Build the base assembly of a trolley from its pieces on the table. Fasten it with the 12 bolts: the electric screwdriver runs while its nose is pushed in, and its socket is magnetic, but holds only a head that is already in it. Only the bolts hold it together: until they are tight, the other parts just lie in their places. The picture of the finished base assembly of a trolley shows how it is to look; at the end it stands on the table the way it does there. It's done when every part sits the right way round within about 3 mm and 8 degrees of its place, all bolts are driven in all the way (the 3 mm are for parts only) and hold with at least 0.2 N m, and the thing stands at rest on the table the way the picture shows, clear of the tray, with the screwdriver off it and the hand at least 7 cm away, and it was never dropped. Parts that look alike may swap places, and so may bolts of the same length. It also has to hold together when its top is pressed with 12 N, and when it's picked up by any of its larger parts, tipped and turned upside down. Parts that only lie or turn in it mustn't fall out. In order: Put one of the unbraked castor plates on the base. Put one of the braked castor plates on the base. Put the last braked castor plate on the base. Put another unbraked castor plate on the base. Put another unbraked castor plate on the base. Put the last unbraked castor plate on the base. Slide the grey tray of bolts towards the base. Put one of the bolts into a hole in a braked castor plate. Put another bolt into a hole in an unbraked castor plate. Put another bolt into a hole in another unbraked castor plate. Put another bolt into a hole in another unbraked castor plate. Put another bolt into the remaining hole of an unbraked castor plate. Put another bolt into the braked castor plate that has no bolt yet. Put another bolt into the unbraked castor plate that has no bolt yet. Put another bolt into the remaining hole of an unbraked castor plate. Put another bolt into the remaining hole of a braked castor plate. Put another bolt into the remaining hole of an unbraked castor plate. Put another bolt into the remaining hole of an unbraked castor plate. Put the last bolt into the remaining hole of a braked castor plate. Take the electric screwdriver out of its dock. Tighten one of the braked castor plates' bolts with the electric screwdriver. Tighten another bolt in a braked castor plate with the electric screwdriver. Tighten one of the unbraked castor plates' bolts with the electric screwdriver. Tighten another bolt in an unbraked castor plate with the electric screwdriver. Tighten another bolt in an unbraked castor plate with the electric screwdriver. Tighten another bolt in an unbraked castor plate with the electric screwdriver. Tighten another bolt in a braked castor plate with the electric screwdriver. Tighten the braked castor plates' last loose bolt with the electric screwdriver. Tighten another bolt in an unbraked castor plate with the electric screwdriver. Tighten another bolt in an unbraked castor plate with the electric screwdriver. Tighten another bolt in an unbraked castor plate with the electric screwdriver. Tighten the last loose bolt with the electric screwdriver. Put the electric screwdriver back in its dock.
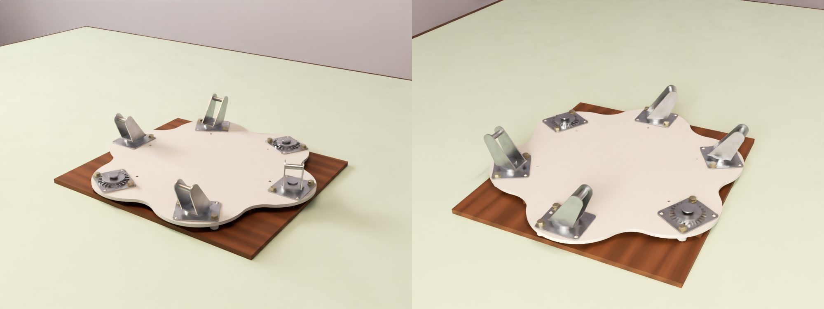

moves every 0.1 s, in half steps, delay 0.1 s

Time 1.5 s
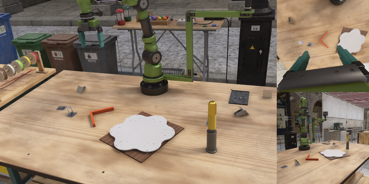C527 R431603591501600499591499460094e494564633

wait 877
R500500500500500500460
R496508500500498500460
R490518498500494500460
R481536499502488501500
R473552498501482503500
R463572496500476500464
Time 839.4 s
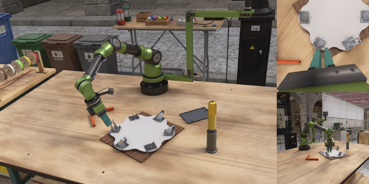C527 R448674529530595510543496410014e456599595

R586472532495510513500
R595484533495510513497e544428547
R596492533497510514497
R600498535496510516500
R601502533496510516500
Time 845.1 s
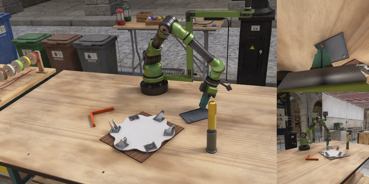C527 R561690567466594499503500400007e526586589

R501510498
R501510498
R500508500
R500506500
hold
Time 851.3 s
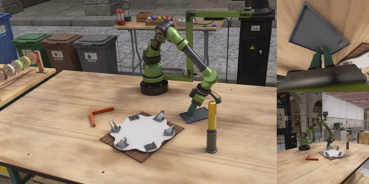C527 R544692560453586518464500407014e526592583

R507496498514498540500
R506498496515498538500
R505498498511498532500
R504498500508500523500e532540495
R503498499504500512500
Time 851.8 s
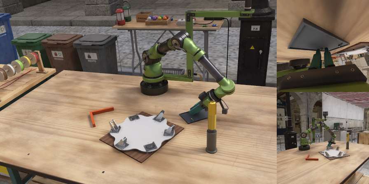C527 R546691560427563527465500406014e541606581

hold
hold
hold
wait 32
R500502500500502500500
R499504502
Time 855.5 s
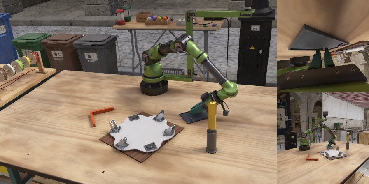C527 R546691559426561528465500406014e542607581

hold
hold
hold
R500500500500502500497
hold
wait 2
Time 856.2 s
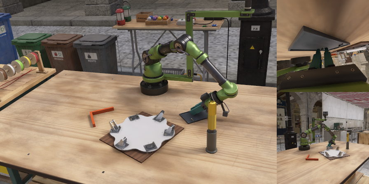C527 R546691560426561529464500407012e541607581

R500500500500500500497
hold
hold
hold
R500500500500500500497
hold
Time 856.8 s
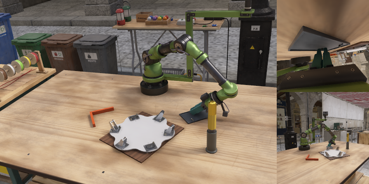C527 R546691560426561529464500407009e541607581

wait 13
R500498500
R498494499
R491484494499498497500
R482474491498498493500
R468462483496498488500
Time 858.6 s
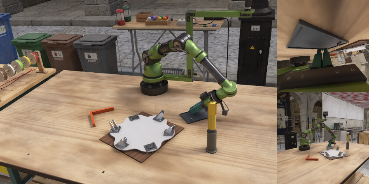C527 R544688559427563528464500407008e539604581

R455452472492496482500
R441452464492496477500
R428458463491496473500e413434520
R418470457492494471500
R413480453490494470500
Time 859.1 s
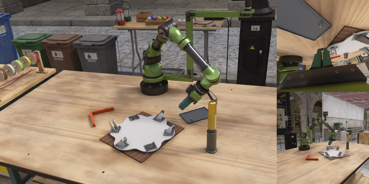C527 R527677549442579520468500405008e519587586

R410488450490496470500
R408492449492496471500
R409494452492494471500
R409496452492494471500
R410496450492494471500e427496510
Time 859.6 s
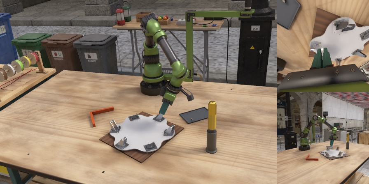C527 R503675536465593510473501404008e500580592

R411496448492494471500
R409496447492494471500
R409496447492496471500
R409498447492496471500
R410498450493494469500
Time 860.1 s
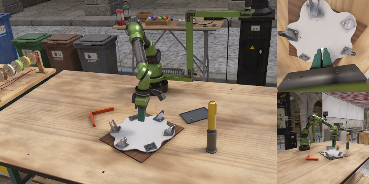C527 R479674522492600502478500403008e481585591

R412498451495494470500
R415496449495494470500
R418502451494494472500
R423508455494494472500
R438522461495494474500
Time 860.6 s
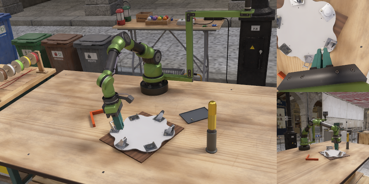C527 R457674509520598497483501401008e465603584

R454536469495496479500
R478546479495498485500
R495548490497498490500
R504540495
R505530498
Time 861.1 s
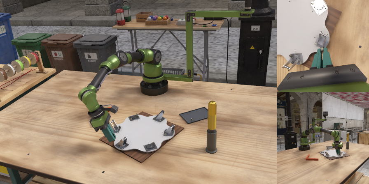C527 R451685504533594496486500401008e461620578

R504518500
R503510499
hold
hold
hold
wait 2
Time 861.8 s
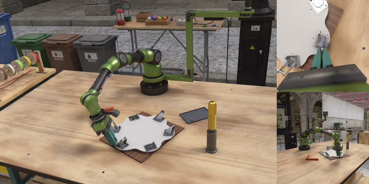C527 R452688504532595496486500401008e461620578

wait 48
R497502501498500506500
R497502501496500511500e492472516
R498502499496500511500
hold
hold
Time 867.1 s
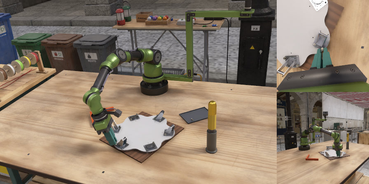C527 R451688504526596493486497401008e460616580

R503502499
hold
R502502501
R499500502
R497500501
hold
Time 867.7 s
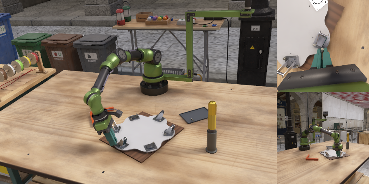C527 R452688504526596493486497401008e460616580

R500502500
hold
R502502501
hold
hold
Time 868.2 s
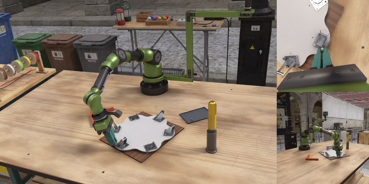C527 R452689504526596493486497401008e460617580

R498502499
hold
hold
hold
hold
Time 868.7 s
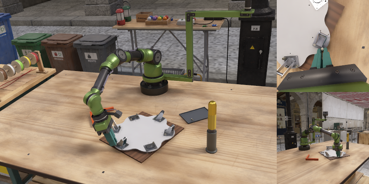C527 R451689504526596493486497401008e460617580

hold
hold
hold
hold
hold
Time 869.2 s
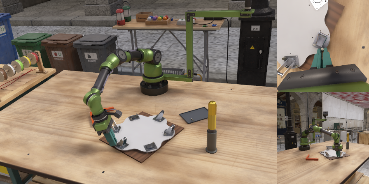C527 R451689504526596493486497401008e460617580

hold
hold
hold
hold
hold
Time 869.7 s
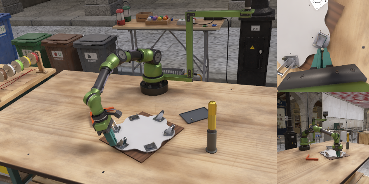C527 R451689504526596493486497401008e460617580

hold
hold
hold
hold
hold
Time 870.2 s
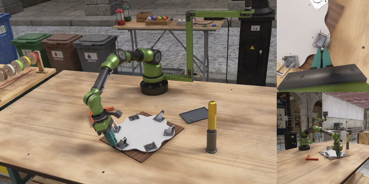C527 R451689504526596493486497401008e460617580

hold
hold
hold
hold
hold
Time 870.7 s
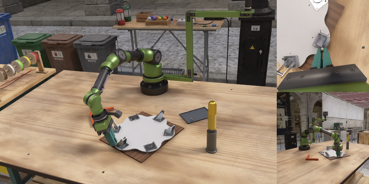C527 R451689504526596493486497401008e460617580

hold
hold
hold
hold
hold
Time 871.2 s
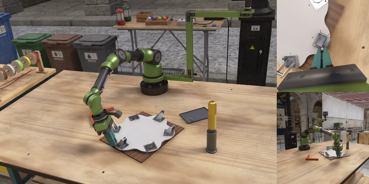C527 R451689504526596493486497401008e460617580

hold
hold
hold
hold
hold
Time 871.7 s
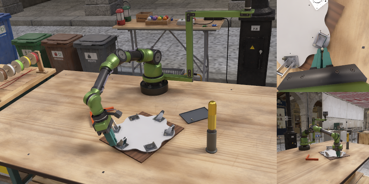C527 R451689504526596493486497401008e460617580

hold
hold
hold
hold
hold
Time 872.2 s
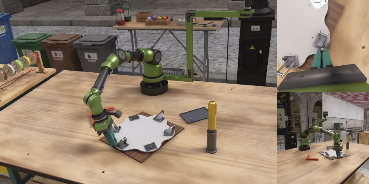C527 R451689504526596493486497401008e460617580

hold
hold
hold
hold
hold
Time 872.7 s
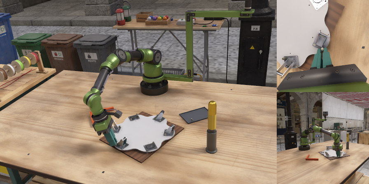C527 R451689504526596493486497401008e460617580

R500502500
R500504500
R500504500
R500504500
R500502500499500502500
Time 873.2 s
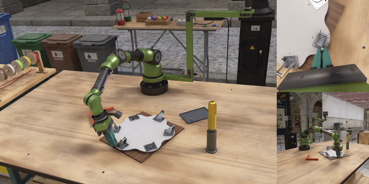C527 R451690504526596493486497401008e460617580

hold
R500502500
hold
R500502500
hold
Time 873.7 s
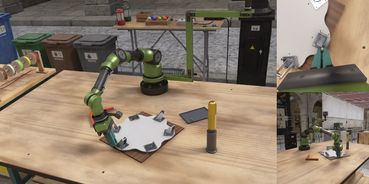C527 R451690504525596493486496401008e460617580

R500502500500500500506
hold
hold
hold
hold
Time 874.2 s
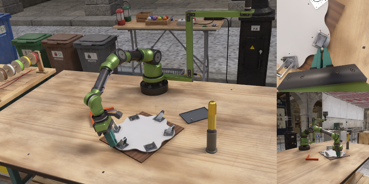C527 R451690504525596493486496401014e460617580

hold
hold
hold
hold
hold
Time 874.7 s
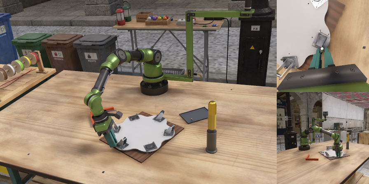C527 R451690504525596493486496401014e460617580

hold
hold
hold
hold
hold
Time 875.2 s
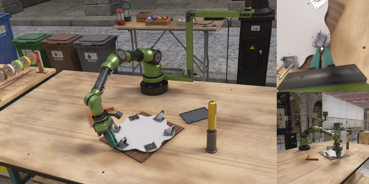C527 R451690504525596493486496401014e460617580

hold
hold
hold
hold
hold
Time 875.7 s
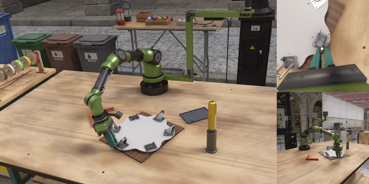C527 R451690504525596493486496401014e460617580

hold
hold
hold
hold
hold
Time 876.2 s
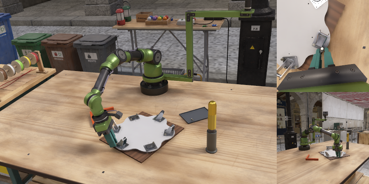C527 R451690504525596493486496401014e460617580

hold
hold
hold
hold
hold
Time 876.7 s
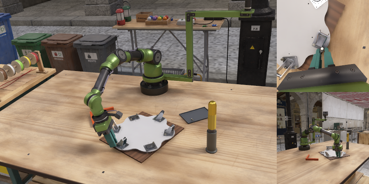C527 R451690504525596493486496401014e460617580

hold
hold
hold
hold
hold
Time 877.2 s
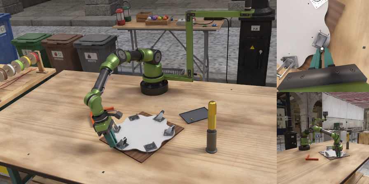C527 R451690504525596493486496401014e460617580

hold
hold
hold
hold
hold
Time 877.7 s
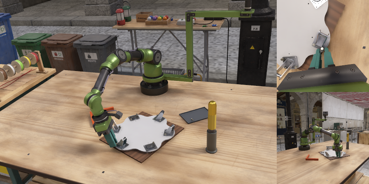C527 R451690504525596493486496401014e460617580

hold
hold
hold
hold
hold
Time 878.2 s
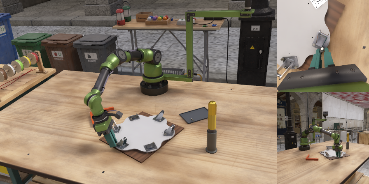C527 R451690504525596493486496401014e460617580

hold
hold
hold
hold
hold
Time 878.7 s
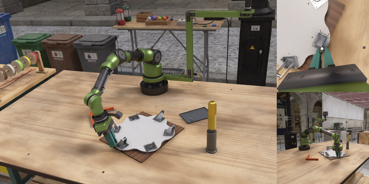C527 R451690504525596493486496401014e460617580

hold
hold
hold
hold
hold
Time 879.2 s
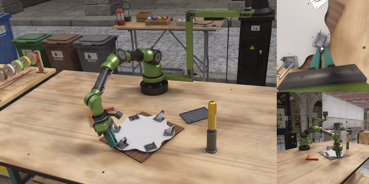C527 R451690504525596493486496401014e460617580

hold
hold
hold
hold
hold
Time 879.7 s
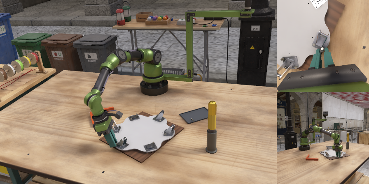C527 R451690504525596493486496401014e460617580

hold
hold
hold
hold
hold
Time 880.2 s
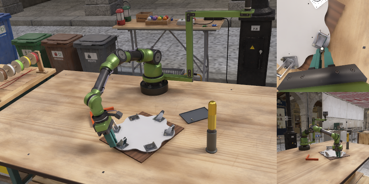C527 R451690504525596493486496401014e460617580

hold
hold
hold
hold
hold
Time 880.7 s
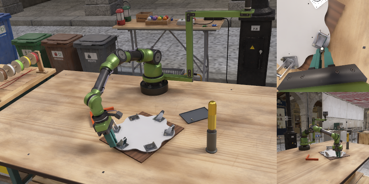C527 R451690504525596493486496401014e460617580

hold
hold
hold
hold
hold
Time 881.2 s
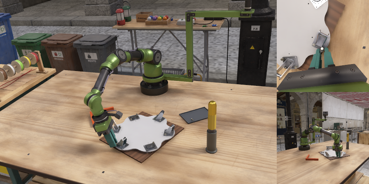C527 R451690504525596493486496401014e460617580

hold
hold
hold
hold
hold
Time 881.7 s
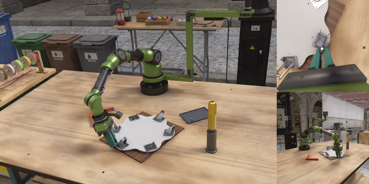C527 R451690504525596493486496401014e460617580

hold
hold
hold
hold
hold
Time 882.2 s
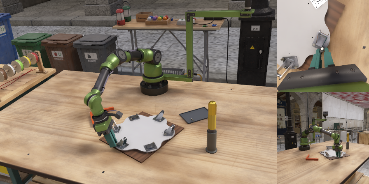C527 R451690504525596493486496401014e460617580

hold
hold
hold
hold
hold
